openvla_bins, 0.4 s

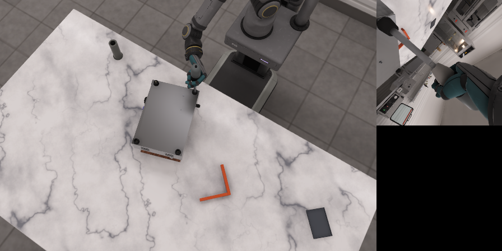R 5 -144 1121, -53 83 -18, 84 49 -22, 0, tips 11 38 100, 18 36 101, 3 25 94. Base. Camera 2072, 0 -32 -95

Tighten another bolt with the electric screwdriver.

128 127 125 129 129 128 0 128 128 128 128 128 128 128 128 129 128 128 128
